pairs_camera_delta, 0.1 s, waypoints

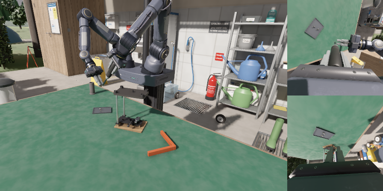R -288 -80 1137, 50 85 -14, 66 -27 70, 11. L -190 -155 1013, -50 54 68, -55 -80 23, 33. Base. Camera 501, 3 -93 -37

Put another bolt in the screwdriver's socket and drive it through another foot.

R: position x=+0 y=+0 z=+0 rotation rx=-0.2 ry=-0.1 rz=+0.3 | L: position x=+0 y=-1 z=-1 rotation rx=+0.1 ry=+0.0 rz=+0.1 grip=-32 | base forward=+0 left=-1 turn_left=+0.0
